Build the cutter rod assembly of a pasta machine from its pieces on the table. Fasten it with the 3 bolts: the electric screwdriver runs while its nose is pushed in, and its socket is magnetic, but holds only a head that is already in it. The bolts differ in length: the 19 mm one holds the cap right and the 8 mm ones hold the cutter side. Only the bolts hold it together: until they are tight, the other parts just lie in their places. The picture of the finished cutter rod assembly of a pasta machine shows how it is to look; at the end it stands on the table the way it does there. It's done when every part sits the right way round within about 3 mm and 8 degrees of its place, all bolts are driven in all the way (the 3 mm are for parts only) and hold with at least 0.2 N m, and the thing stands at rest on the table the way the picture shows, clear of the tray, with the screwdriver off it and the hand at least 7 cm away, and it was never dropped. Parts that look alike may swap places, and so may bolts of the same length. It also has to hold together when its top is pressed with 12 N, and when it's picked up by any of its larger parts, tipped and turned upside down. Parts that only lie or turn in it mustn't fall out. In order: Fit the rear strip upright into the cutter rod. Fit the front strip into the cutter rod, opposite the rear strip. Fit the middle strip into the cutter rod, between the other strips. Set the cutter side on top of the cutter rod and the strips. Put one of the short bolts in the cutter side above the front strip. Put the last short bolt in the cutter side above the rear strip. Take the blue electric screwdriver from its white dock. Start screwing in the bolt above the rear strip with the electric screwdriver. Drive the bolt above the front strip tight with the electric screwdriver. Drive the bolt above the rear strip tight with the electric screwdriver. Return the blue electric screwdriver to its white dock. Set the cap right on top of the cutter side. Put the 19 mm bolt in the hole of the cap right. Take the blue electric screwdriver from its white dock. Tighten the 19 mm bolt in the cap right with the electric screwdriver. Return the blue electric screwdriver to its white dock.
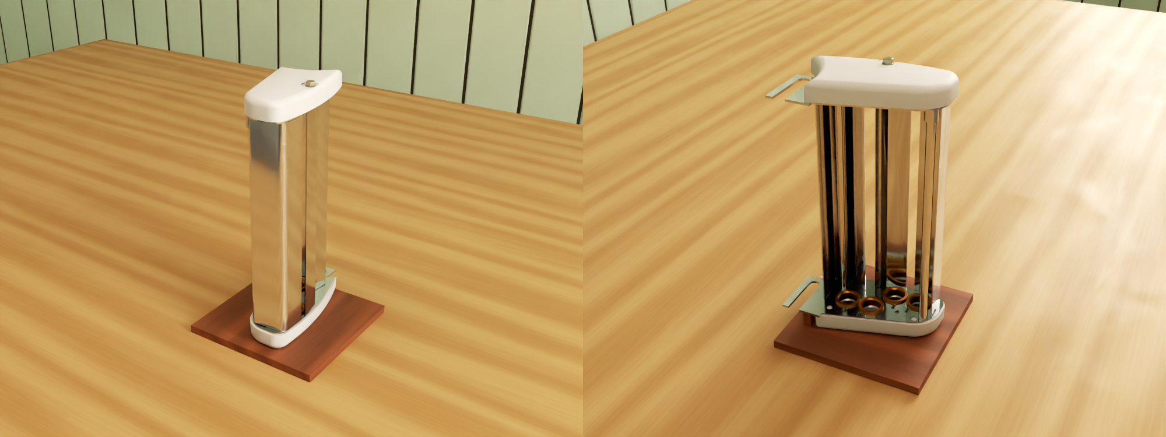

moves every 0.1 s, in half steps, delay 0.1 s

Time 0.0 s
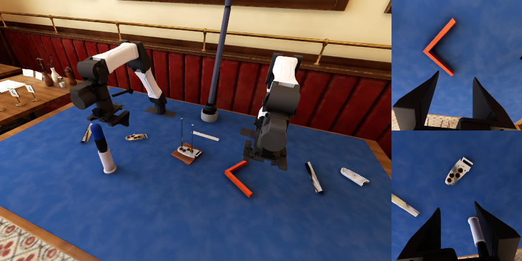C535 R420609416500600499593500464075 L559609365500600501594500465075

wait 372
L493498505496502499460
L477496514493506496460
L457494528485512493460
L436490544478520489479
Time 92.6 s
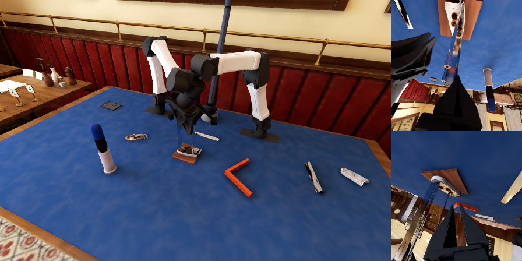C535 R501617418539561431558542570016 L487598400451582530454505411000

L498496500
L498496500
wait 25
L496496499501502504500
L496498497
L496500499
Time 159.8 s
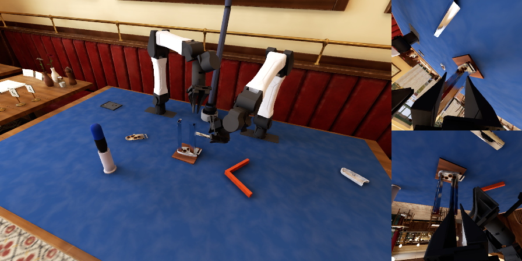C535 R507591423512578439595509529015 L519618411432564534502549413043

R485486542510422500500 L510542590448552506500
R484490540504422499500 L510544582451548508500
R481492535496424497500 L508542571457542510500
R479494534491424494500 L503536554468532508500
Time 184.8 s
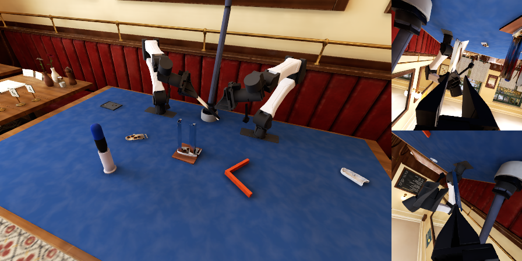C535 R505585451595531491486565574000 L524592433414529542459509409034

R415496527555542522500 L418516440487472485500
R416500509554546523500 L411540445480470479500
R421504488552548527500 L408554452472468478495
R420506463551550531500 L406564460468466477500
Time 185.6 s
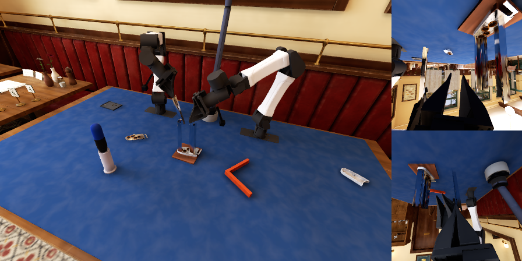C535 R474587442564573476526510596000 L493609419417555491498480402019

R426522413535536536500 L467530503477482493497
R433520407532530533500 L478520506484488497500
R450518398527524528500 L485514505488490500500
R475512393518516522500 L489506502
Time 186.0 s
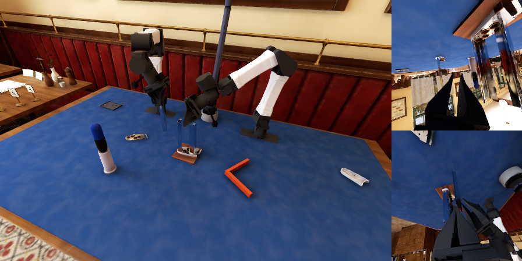C535 R462591424543589482542498591000 L489614420421556476505468405016

R502504392507508516500
R530496394498500508500
R555488403492492500500
R577484412487488495500
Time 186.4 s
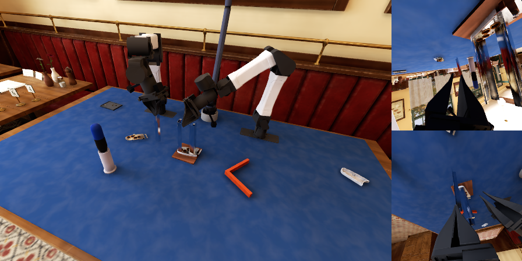C535 R466591404537591481543501590000 L488614420421556475506467406016

R591484423485486493500
R598488432486486491500
R596492448488486489500
R587500475494488491500
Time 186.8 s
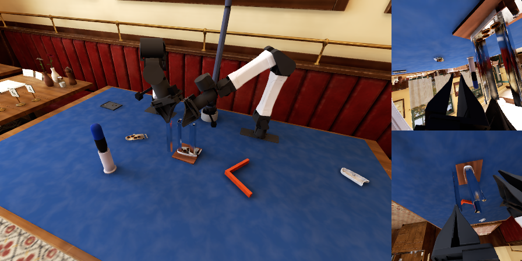C535 R483588391543587476535509593000 L488614420421556475506467406016

R572506498499492496500
R545508518502496498500
R525510526504498501500
R514508530504500501500
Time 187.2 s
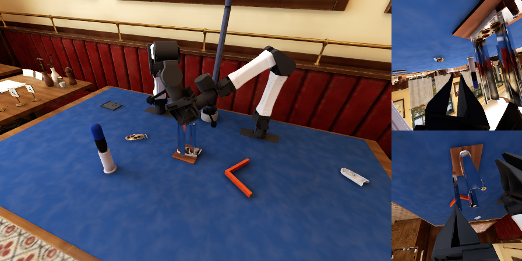C535 R493590393545586478531507595000 L488614420421556475506467406016

R511506525504502501500
R505502513
R503500505
hold
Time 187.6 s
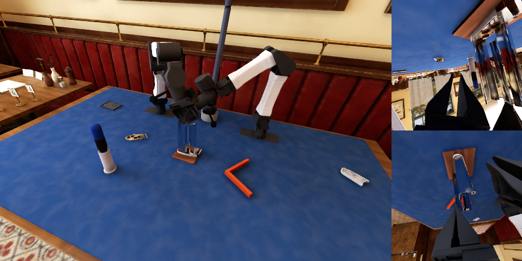C535 R494591396545587480531505595000 L488614420421556475506467406016

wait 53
R500498498
R502502500
R505506505
R507508507
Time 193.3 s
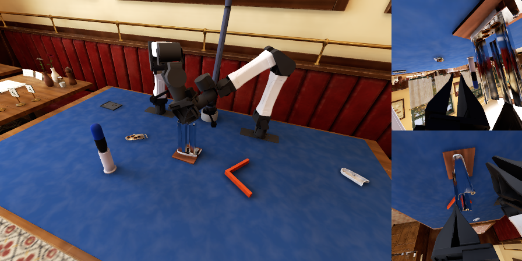C535 R495591397545587480531505595000 L488614420421556475506467406016

R506506509
R503504505
hold
hold
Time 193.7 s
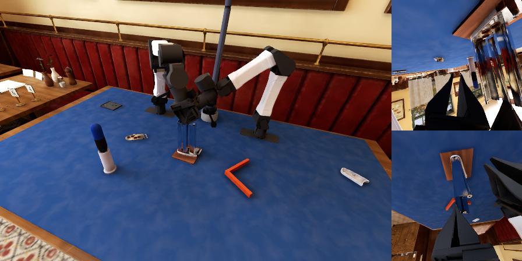C535 R495593398545587480531505595000 L488614420421556475506467406016

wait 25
R500498498498502498500
R500498500
R502500500
R502502500
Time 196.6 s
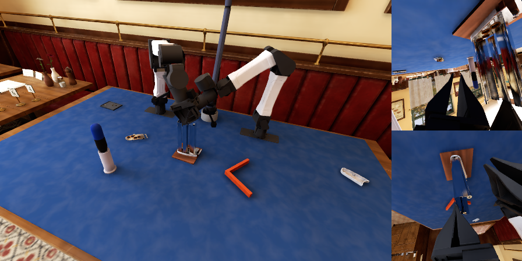C535 R495593398545587480532505595000 L488614420421556475506467406016

R502504498
hold
R500502498
hold
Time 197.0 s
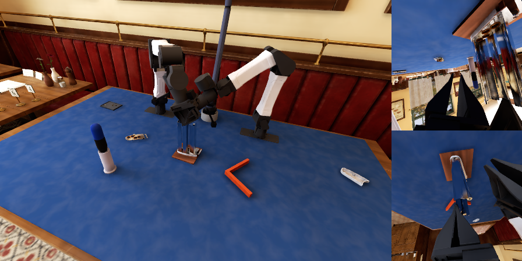C535 R495594398545587480532505595000 L488614420421556475506467406016

hold
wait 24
R500500500500504500500
R498504502504508501500
R498504502504508501500
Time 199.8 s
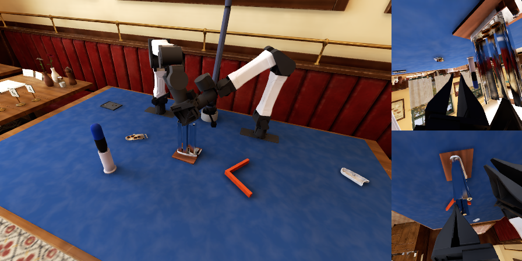C535 R495594398545587479534505594000 L488614420421556475506467406016

R498504502
hold
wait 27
R498504502502504500500
hold
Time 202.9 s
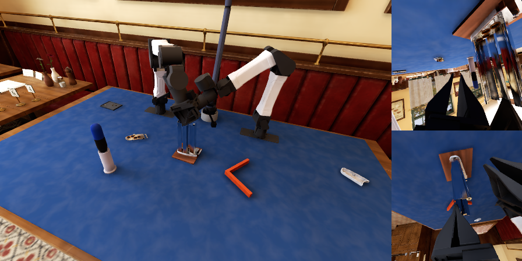C535 R495594398545587479535505594000 L488614420421556475506467406016

hold
hold
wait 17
R500504502504502503514
R500504502504502503507
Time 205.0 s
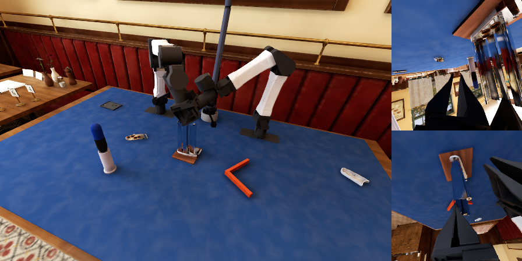C535 R495594398545587479535504593006 L488614420421556475506467406016

hold
hold
R498502500
hold
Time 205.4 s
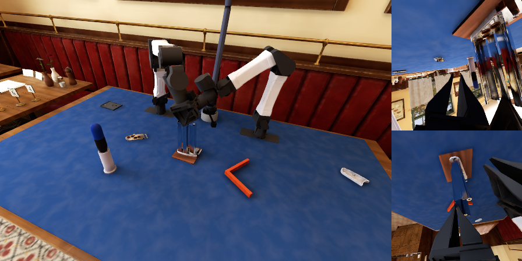C535 R495594398544587479536504593004 L488614420421556475506467406016

hold
hold
hold
hold
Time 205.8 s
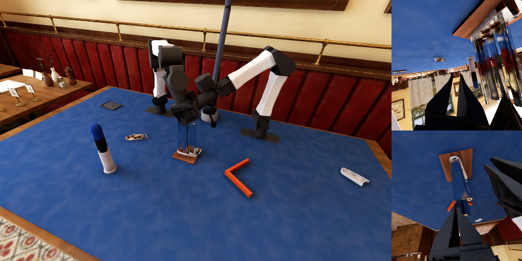C535 R495594398544587479536504593004 L488614420421556475506467406016

hold
hold
hold
hold
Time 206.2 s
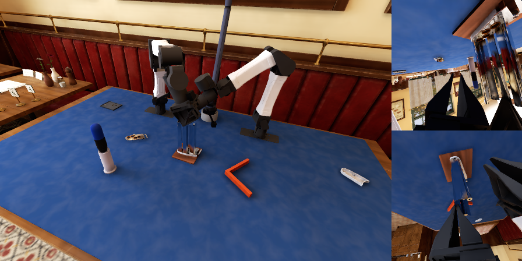C535 R495594398544587479536504593004 L488614420421556475506467406016

hold
hold
hold
hold
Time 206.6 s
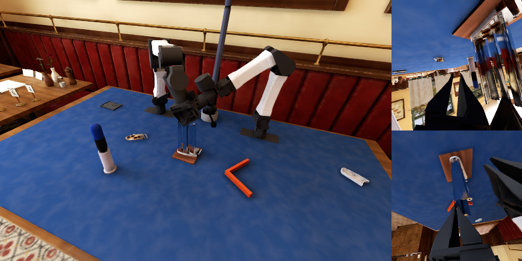C535 R495594398544587479536504593004 L488614420421556475506467406016

hold
hold
hold
hold
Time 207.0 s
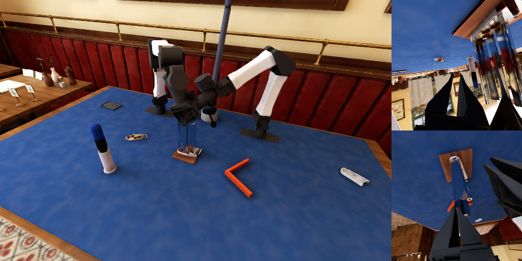C535 R495594398544587479536504593004 L488614420421556475506467406016

hold
hold
hold
hold
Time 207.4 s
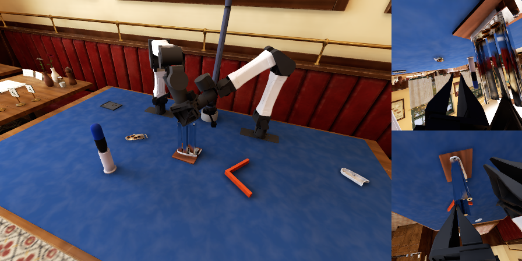C535 R495594398544587479536504593004 L488614420421556475506467406016

hold
hold
hold
hold
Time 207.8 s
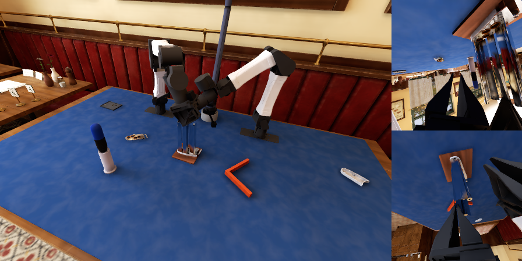C535 R495594398544587479536504593004 L488614420421556475506467406016

hold
hold
hold
hold
